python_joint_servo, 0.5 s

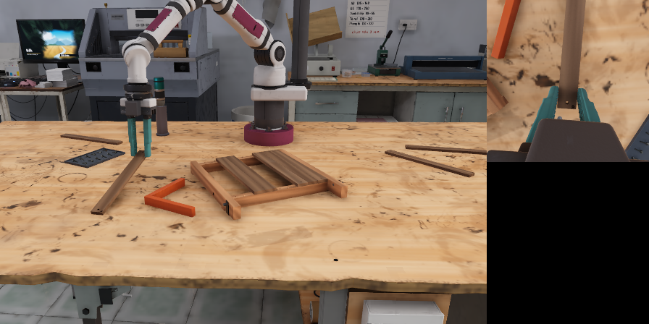R joints 44 48 81 -10 53 -52, 365 -338 69, 9 -2 -100, -16 -99 0, 27. Camera 1349 -32 384, -94 -4 -33, -4 100 -1
arm.servo_j([0.773, 0.843, 1.422, -0.175, 0.932, -0.907])
arm.gripper.move(0.027)

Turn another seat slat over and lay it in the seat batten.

arm.servo_j([0.679, 0.942, 0.923, -0.704, 1.795, -1.126])
arm.gripper.move(0.025)
